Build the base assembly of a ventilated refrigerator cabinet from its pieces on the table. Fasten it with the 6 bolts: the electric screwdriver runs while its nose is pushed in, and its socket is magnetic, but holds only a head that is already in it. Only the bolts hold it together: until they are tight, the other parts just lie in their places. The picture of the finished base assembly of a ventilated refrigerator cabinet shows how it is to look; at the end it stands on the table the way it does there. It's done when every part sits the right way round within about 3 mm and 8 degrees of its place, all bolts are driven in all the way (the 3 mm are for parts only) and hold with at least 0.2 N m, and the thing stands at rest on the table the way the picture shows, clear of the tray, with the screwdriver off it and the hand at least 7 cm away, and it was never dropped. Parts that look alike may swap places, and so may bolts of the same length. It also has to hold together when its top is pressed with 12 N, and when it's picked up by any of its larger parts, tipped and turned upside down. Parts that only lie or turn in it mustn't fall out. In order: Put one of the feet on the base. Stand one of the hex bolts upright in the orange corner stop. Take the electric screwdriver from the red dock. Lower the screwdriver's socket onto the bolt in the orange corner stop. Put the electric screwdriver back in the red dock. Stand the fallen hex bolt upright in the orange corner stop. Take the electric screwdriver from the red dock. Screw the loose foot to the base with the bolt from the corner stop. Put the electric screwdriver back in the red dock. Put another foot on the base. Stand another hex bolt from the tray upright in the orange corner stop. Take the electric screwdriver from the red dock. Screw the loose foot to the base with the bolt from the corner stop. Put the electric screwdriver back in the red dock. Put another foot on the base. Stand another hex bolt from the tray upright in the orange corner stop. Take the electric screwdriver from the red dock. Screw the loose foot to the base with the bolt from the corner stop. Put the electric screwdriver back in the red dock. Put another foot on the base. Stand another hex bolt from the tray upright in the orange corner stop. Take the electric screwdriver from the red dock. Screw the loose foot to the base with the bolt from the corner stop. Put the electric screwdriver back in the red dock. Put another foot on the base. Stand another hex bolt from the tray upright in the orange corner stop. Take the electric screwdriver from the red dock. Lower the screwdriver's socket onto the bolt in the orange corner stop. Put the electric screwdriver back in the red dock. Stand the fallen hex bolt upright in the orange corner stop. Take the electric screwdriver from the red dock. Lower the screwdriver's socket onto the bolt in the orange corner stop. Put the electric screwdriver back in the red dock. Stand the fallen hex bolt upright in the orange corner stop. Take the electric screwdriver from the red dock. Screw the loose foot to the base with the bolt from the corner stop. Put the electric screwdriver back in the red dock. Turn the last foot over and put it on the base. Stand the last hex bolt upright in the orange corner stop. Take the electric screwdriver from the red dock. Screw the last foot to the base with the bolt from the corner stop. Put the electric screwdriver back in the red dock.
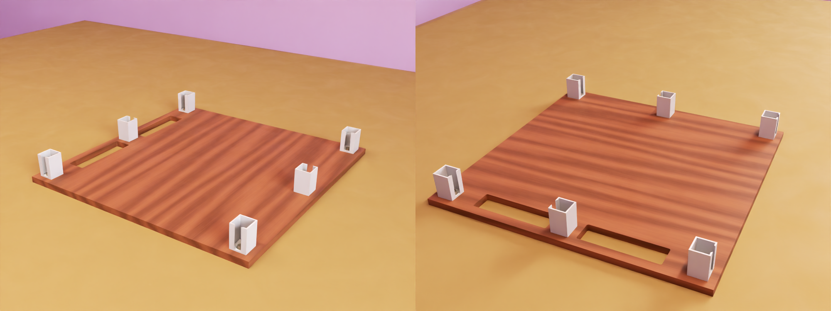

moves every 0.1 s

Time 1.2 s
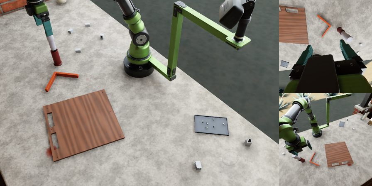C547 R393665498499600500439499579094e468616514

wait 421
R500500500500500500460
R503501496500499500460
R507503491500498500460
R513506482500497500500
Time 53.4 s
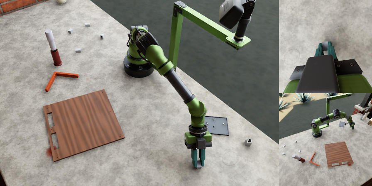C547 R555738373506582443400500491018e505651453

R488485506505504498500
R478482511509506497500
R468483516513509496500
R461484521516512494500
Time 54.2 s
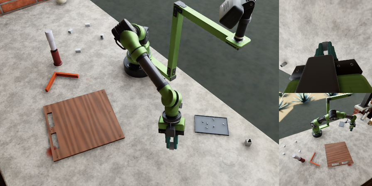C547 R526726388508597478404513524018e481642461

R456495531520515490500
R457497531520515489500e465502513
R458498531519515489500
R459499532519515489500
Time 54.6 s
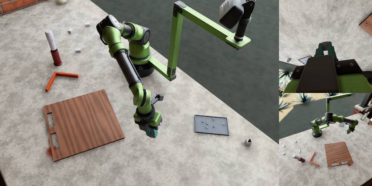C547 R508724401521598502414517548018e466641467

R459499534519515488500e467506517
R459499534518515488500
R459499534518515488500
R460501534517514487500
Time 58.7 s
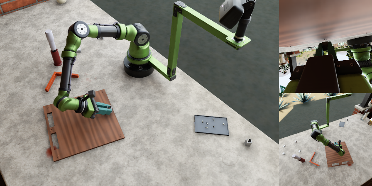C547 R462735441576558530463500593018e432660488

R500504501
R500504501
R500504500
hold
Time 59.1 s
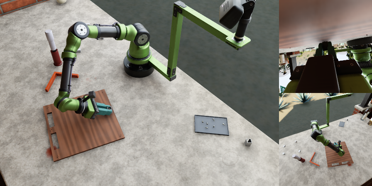C547 R462737441576558530463500593018e432661488

R500502500
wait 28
R500501500500500501516
hold
hold
hold
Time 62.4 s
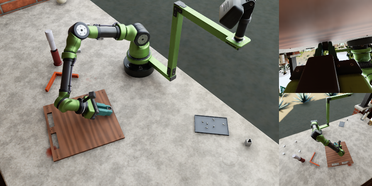C547 R462737441575558530463500593028e432661487

hold
hold
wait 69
R499498500
R498495499
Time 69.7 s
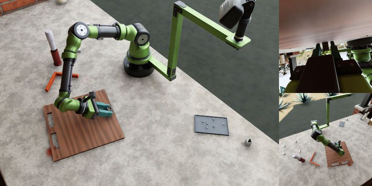C547 R462737441575559530463500593034e432661487

R495490498
R493485497500500500490
R497482496499500501500
R504480495498499502500
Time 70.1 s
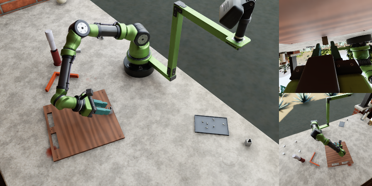C547 R460731440575559529463500593034e433658488

R516481494497498504500
R529484494496497506500
R540488494495497507500e515476501
R546490494495496508500
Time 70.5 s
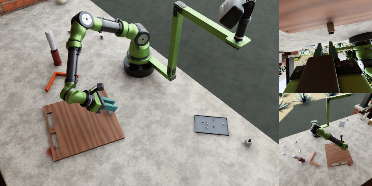C547 R472724437568567528460503591024e439648488

R549492494494496509500
R550494494493496510500
R551495494493496510500
R551495493493495509500e526482491
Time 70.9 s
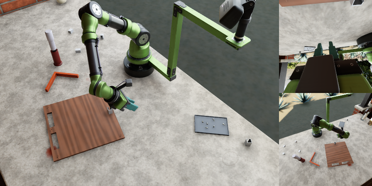C547 R494721434556579525453505588024e450637486

R551497493494495509500
R551499493494496510500
R551501493493496510500
R550502493493495510500
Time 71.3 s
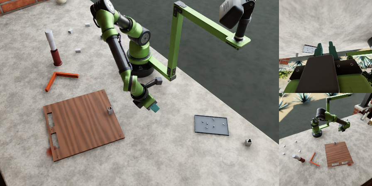C547 R516720431542588521446506584024e464631480

R550504493493495510500
R551505493493495509500e535499482
R550506493493495509500
R550507493493496509500
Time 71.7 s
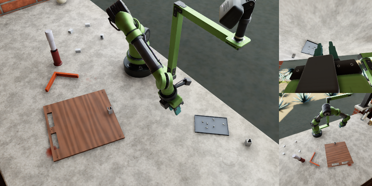C547 R539723429527595514439506579024e480630472

R550508492494496509500
R549509492494495509500
R549510492494495509500
R549510493494495509500e542521483
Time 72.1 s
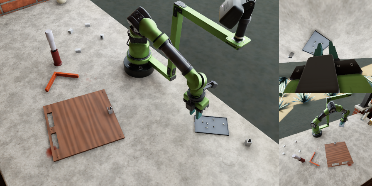C547 R561726425513599507433503574024e500634465

R547512493494495508500e536527481
R542514493495496507500e533530483
R533515494497497505500e525530484
R522516496498498503500e513530485
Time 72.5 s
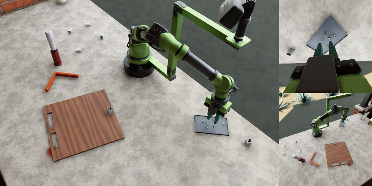C547 R579732423502600501428500570024e515647458

R512515498498499501500e503523487
R504511499499499500500
R500506499e498507496
hold
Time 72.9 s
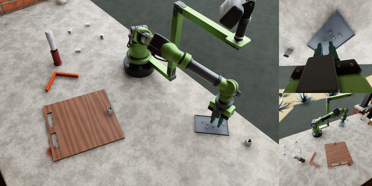C547 R582737422500600500427500568024e516654454

hold
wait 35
R500500500500500500497
R500501501
R500502501e498504498
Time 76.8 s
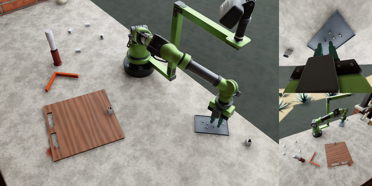C547 R582737422501600500427501568023e515654454

R500504500
R500505500500500500497e497508496
R500506500
R499506500500500500497e497508496
